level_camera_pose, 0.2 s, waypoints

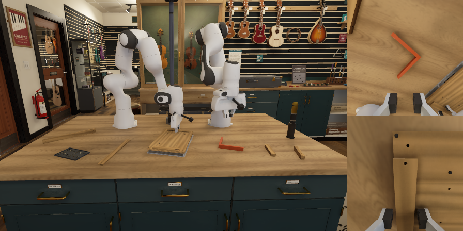R 20 420 1215, 3 100 -1, -24 0 -97, 36. L 297 282 1038, 0 100 0, -93 0 -36, 23. Camera 463, 0 26 97, 100 1 0
R505605554503600499476500403036 L574570509500600500407500464023

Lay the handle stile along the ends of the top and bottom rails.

R505605554503600499476500403041
